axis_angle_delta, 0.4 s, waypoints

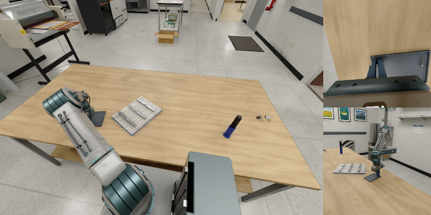R 538 -390 18, -3 21 -98, 14 -97 -21, 6. Base. Head -80 47. Camera -62 71 784, 12 -67 -73, -98 -17 0

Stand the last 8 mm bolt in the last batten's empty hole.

position: 0.0 -0.5 0.1; gripper: 0.0
base: 0.0 0.0 0.0
head: 0.4 0.0
